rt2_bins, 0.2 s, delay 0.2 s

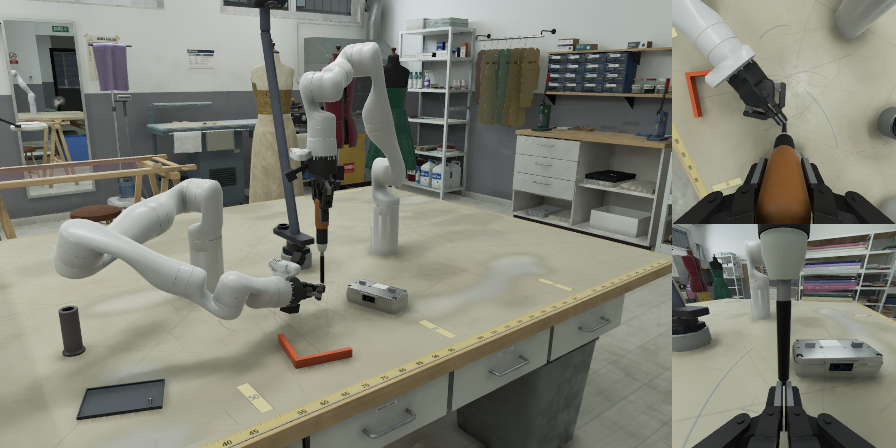R 334 -142 63, -29 92 -27, 95 30 0, 2. L 329 -121 266, 0 0 -100, -95 32 0, 36. Camera 1424 -866 599, -78 56 -27, 58 81 0

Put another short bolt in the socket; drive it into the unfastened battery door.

0 128 128 128 128 128 128 255 128 128 128 128 128 148 196
